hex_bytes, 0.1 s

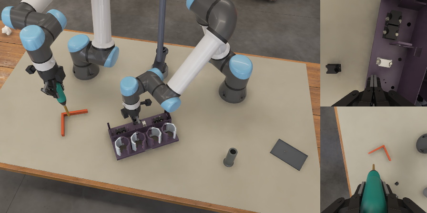R -409 916 745, 2 100 0, 27 0 96, 36. L -120 1206 786, 2 100 2, 51 0 -86, 0. Camera 2011, 0 81 59, 100 0 0

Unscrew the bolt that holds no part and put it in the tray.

800800800800800800B11800800800800800800FFF
